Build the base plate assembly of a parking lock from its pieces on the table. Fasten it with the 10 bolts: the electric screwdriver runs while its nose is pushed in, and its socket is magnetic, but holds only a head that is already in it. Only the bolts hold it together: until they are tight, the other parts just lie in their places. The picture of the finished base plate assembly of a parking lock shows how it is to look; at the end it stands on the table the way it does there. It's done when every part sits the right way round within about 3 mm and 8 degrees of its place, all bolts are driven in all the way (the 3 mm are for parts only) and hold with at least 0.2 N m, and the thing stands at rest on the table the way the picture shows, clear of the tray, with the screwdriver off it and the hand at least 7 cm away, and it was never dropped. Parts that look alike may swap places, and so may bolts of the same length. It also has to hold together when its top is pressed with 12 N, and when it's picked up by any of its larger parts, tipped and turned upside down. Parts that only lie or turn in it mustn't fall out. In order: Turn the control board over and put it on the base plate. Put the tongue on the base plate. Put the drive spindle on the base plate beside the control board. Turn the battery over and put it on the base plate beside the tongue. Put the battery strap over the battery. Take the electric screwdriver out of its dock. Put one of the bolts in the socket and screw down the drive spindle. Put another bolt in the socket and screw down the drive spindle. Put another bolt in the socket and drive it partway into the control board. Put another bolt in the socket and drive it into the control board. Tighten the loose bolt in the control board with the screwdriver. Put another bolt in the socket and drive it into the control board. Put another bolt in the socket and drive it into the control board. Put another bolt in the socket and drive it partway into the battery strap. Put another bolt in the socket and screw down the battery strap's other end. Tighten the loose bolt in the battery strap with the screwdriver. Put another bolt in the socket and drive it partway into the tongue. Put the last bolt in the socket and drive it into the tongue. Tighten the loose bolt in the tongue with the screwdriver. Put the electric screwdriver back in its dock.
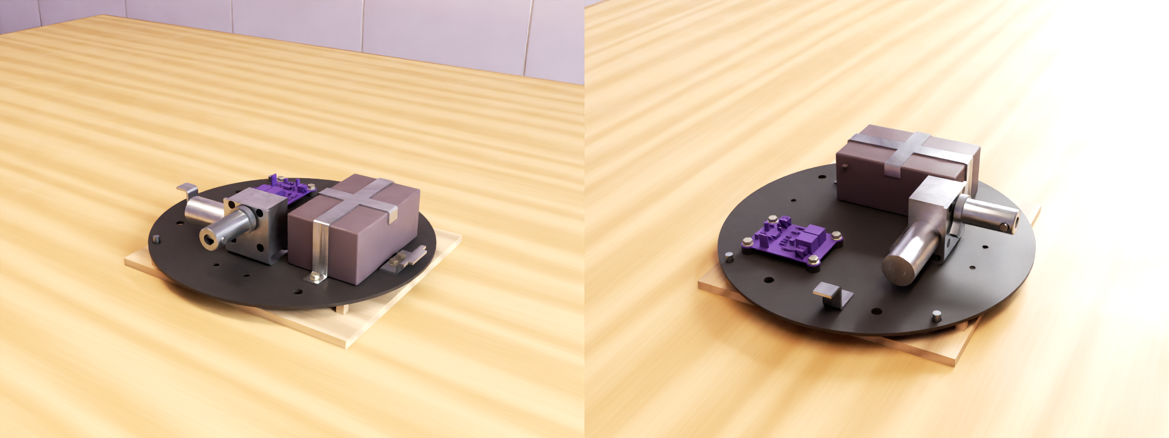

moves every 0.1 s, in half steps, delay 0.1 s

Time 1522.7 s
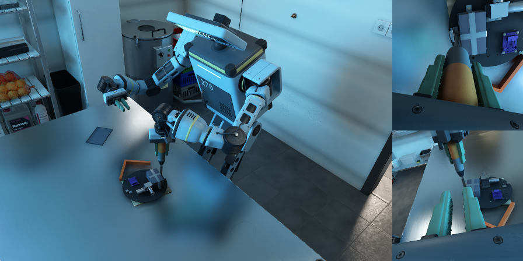C536 R427710571563519425423500436016e445727662 L475732516497600497402496483034e550693497

L500498503
hold
L500498500
hold
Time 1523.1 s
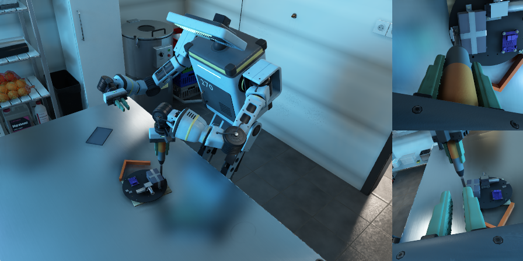C536 R427710571563519425423500436016e445727662 L475732516497600497402496483034e550693497

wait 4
L501492502
L501484502e501484494
L501472502e500468490
L501460502
